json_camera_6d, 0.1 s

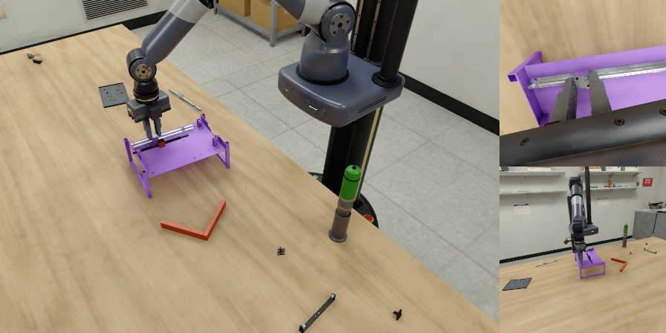R -285 -99 1205, -2 74 67, 78 -41 47, 18. Base. Camera 842, 1 -74 -67
{"arm": {"position": [-0.285, -0.099, 1.205], "rotation": [-0.620, -0.535, 0.573, 0.784, -0.409, 0.466], "gripper": 0.018}, "base": [0.000, 0.000, 0.000]}

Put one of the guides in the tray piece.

{"arm": {"position": [-0.284, -0.096, 1.206], "rotation": [-0.620, -0.535, 0.573, 0.784, -0.410, 0.466], "gripper": 0.000}, "base": [0.000, 0.000, 0.000]}
